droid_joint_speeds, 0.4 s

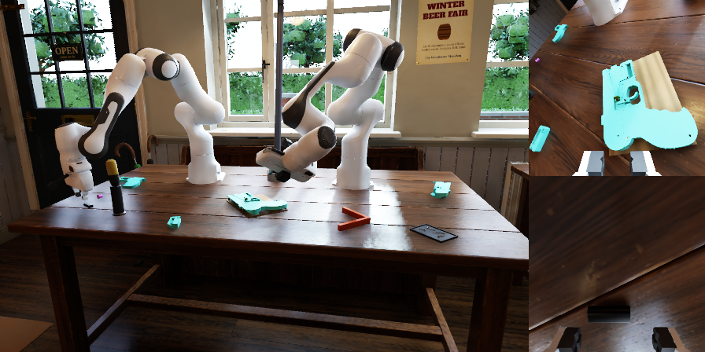R joints -11 35 -26 120 27 34 -25, 505 -703 51, -4 4 -100, -52 -86 -1, 56. L joints -27 32 47 123 36 61 -167, 487 78 160, -52 -67 -54, -48 74 -46, 20. Camera 1712 312 474, -95 -21 -25, -21 98 -2

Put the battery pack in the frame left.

[-0.06, 0.38, -0.05, -0.72, -0.31, 1.13, 0.27, 0.30, 0.00, 0.00, 0.00, 0.00, 0.00, 0.00, 0.00, 0.75]
